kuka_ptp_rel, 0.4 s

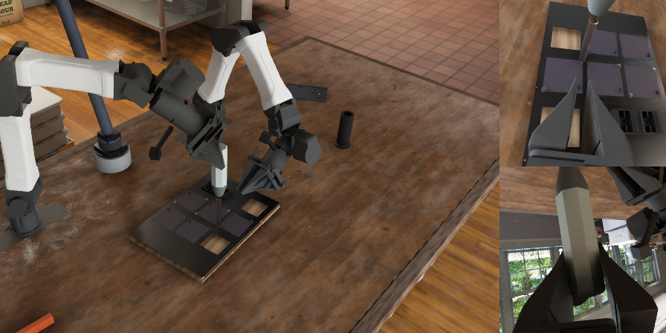R joints 42 6 92 30 90 0, 406 7 211, 59 52 -61, -67 74 -1, 34. L joints 7 23 115 29 31 105, 407 85 85, 0 -86 -50, -100 0 0, 12. Camera 1034 -653 883, -51 62 -60, 75 66 4

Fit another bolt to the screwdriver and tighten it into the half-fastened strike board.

R: PTP_REL {A1 0.00, A2 0.00, A3 0.46, A4 -0.58, A5 0.15, A6 0.01}
R: GRIP(23.8)
